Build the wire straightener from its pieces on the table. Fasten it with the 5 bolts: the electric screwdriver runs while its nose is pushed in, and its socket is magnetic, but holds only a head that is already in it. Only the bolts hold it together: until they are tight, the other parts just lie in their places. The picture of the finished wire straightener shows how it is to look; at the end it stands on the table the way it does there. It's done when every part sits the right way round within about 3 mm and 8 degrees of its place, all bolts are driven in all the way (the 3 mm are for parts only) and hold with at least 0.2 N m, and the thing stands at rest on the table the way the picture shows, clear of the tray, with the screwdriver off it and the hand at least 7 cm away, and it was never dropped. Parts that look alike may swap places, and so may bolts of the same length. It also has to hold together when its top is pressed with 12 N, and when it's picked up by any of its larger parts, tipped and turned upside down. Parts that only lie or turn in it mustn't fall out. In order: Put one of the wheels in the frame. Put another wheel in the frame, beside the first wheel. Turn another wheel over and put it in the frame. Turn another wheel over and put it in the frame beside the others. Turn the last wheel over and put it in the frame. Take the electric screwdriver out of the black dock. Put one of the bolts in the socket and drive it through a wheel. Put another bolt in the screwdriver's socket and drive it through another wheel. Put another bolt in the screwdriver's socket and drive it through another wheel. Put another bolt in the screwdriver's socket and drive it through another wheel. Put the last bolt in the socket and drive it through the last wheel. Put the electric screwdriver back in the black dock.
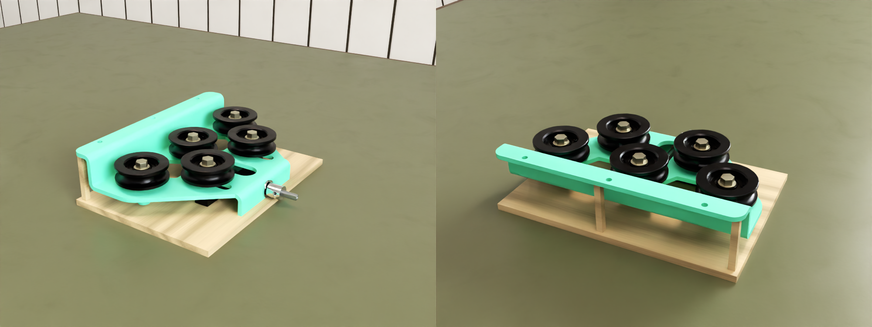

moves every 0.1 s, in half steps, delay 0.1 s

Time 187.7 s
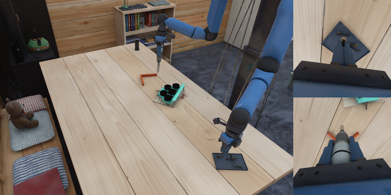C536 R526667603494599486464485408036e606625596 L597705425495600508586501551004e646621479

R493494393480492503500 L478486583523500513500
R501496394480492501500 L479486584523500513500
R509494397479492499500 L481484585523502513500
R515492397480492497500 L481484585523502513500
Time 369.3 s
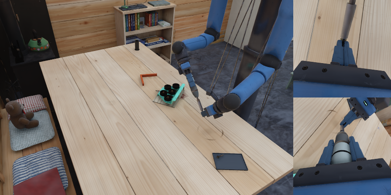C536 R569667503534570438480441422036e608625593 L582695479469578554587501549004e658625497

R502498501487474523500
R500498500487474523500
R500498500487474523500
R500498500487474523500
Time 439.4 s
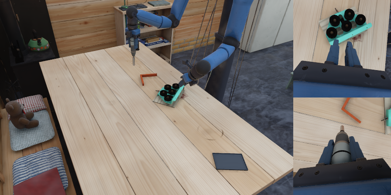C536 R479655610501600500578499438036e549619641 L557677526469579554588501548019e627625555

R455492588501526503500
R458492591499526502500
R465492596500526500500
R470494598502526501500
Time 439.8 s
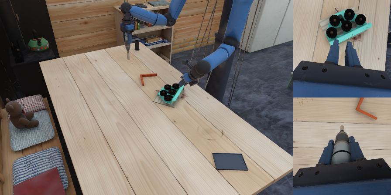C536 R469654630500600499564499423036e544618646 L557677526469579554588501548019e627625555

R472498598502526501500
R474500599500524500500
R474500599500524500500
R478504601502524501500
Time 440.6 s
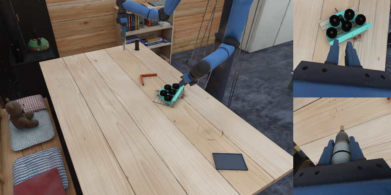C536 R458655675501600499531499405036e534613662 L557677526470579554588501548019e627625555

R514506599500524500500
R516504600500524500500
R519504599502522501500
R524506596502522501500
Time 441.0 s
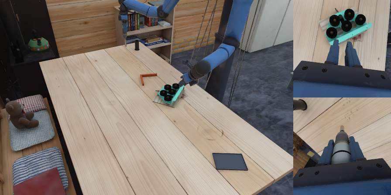C536 R460657698500600499512499401036e534611670 L557677526469579554588501548019e627625555

R533504595500522500500
R538504593500522500500
R542504593502522501500
R546502589502522501500
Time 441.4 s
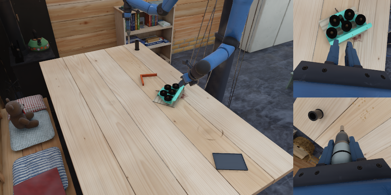C536 R466659719500600499495499400036e535610679 L557677526470579554588501548019e626625555

R548504584500522500500
R546504577500520500500
R541504562503516499500
R529500543503512499500
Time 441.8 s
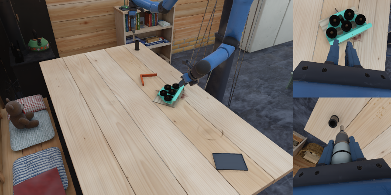C536 R476661739500600499478499402036e538608688 L557677526469579554588501548019e627625555

R517498523500506500500
hold
hold
hold
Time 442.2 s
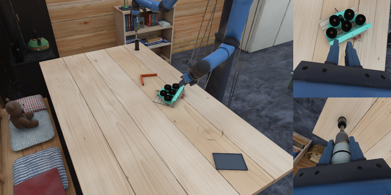C536 R480662745500600500473500404036e539607691 L557677526469579554588501548019e627625555

hold
hold
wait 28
R504500500
R509508499
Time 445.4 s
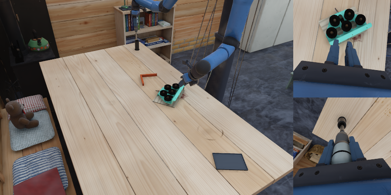C536 R480662745500600500473500404036e539607691 L557677526470579554588501548019e627625555

R510520497
R505534498
R503542499
R502546501
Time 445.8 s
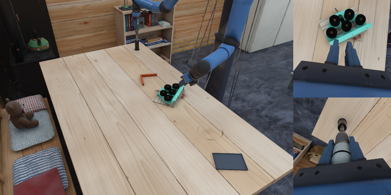C536 R482666745500600500473500404036e540608690 L557677526470579554588501548019e627625555

R502548501
R501546498
R501538498
R500526500
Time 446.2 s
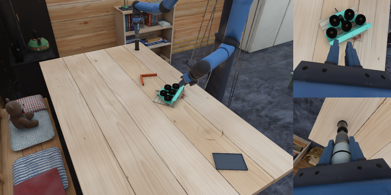C536 R482679745500600500473500404036e539608690 L557677526470579554588501548019e627625555

R499516502
R500512500
R501508498
R500502500
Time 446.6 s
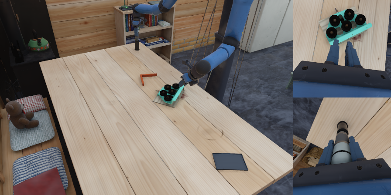C536 R482684745500600500473500404036e538606691 L557677526470579554588501548019e627625555

hold
hold
hold
R502496501502500501526
R502498501
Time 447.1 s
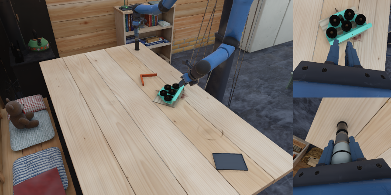C536 R482685745500600499473499404036e538606692 L557677526470579554588501548019e627625555

hold
hold
hold
hold
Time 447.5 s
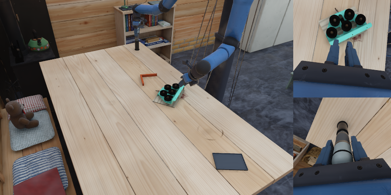C536 R482684745499600500473500404052e538607691 L557677526469579554588501548019e626625555

hold
hold
hold
hold
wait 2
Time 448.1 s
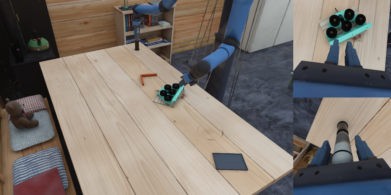C536 R482685745500600500473500404062e538607691 L557677526469579554588501548019e627625555

hold
R500490500
R500478500
R500460500
R502444501
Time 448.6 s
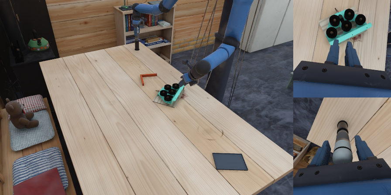C536 R482681745500600500473500404062e539607691 L557677526470579554588501548019e627625555

R501434503
R500434500
R499448497
R501464498
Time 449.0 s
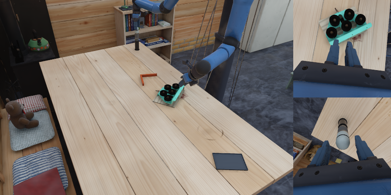C536 R482667745499600501473500404062e540608690 L557677526469579554588501548019e627625555

R500480500
hold
hold
hold
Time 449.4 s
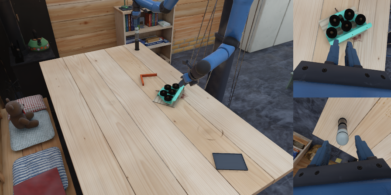C536 R482664745500600500473500404062e540608690 L557677526469579554588501548019e627625555

hold
hold
hold
hold
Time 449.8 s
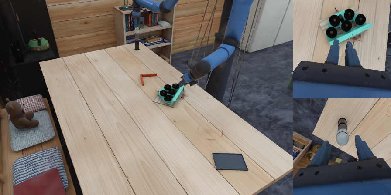C536 R482664745500600500473500404062e540608690 L557677526469579554588501548019e627625555

hold
hold
hold
hold
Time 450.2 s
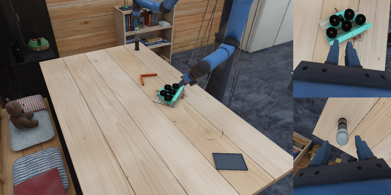C536 R482664745500600500473500404062e540608690 L557677526469579554588501548019e627625555

done
